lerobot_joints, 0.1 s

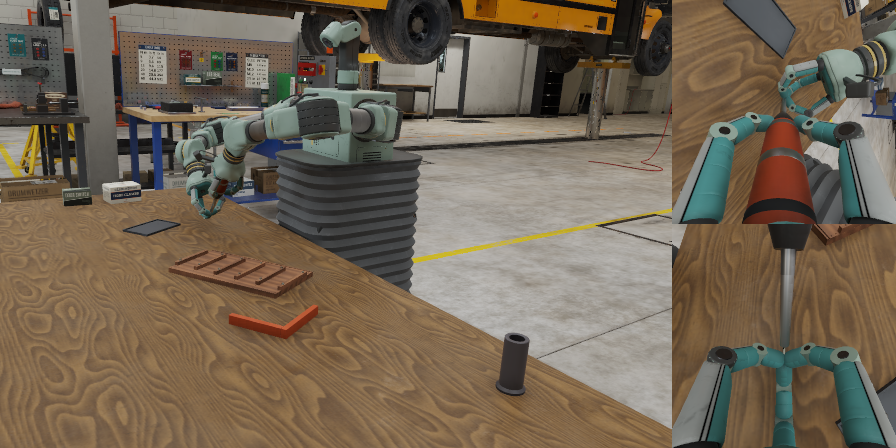R joints 64 53 -80 111 -97 60 -120, 438 -119 42, 0 67 -74, 87 -37 -34, 0, tips 0 -8 131, 7 4 131, -6 4 131. L joints 98 32 -107 114 -89 41 -22, 439 -36 142, -1 -66 -75, 8 -75 66, 25, tips 0 21 145, 18 -10 145, -17 -10 145. Torso joints 288. Base. Camera 1074 1505 502, -54 -80 -27, -83 55 4
{"right_j1.pos": 64.2, "right_j2.pos": 53.5, "right_j3.pos": -79.9, "right_j4.pos": 111.2, "right_j5.pos": -96.7, "right_j6.pos": 60.4, "right_j7.pos": -120.1, "right_grip.pos": 0, "right_thumb_x.pos": 0.0, "right_thumb_y.pos": -8.2, "right_thumb_z.pos": 131.4, "right_index_x.pos": 6.9, "right_index_y.pos": 4.1, "right_index_z.pos": 131.5, "right_middle_x.pos": -6.3, "right_middle_y.pos": 3.6, "right_middle_z.pos": 131.0, "left_j1.pos": 97.7, "left_j2.pos": 31.5, "left_j3.pos": -106.5, "left_j4.pos": 113.7, "left_j5.pos": -88.9, "left_j6.pos": 40.9, "left_j7.pos": -21.7, "left_grip.pos": 17, "left_thumb_x.pos": 0.0, "left_thumb_y.pos": 20.6, "left_thumb_z.pos": 145.0, "left_index_x.pos": 17.6, "left_index_y.pos": -9.9, "left_index_z.pos": 144.6, "left_middle_x.pos": -17.4, "left_middle_y.pos": -10.1, "left_middle_z.pos": 144.8, "t1.pos": 287.9, "forward.pos": 0.0, "left.pos": 0.0, "turn_left.pos": 0.0}

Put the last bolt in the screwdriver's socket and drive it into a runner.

{"right_j1.pos": 64.2, "right_j2.pos": 53.5, "right_j3.pos": -79.9, "right_j4.pos": 111.2, "right_j5.pos": -96.8, "right_j6.pos": 60.4, "right_j7.pos": -120.0, "right_grip.pos": 0, "right_thumb_x.pos": 0.0, "right_thumb_y.pos": -6.8, "right_thumb_z.pos": 130.8, "right_index_x.pos": 4.5, "right_index_y.pos": 3.0, "right_index_z.pos": 129.6, "right_middle_x.pos": -5.3, "right_middle_y.pos": 2.6, "right_middle_z.pos": 131.0, "left_j1.pos": 97.9, "left_j2.pos": 31.6, "left_j3.pos": -106.6, "left_j4.pos": 113.8, "left_j5.pos": -88.9, "left_j6.pos": 41.0, "left_j7.pos": -21.5, "left_grip.pos": 7, "left_thumb_x.pos": 2.0, "left_thumb_y.pos": -3.4, "left_thumb_z.pos": 131.1, "left_index_x.pos": -20.4, "left_index_y.pos": 10.1, "left_index_z.pos": 111.6, "left_middle_x.pos": 15.7, "left_middle_y.pos": 6.0, "left_middle_z.pos": 119.8, "t1.pos": 288.0, "forward.pos": 0.0, "left.pos": 0.0, "turn_left.pos": 0.0}
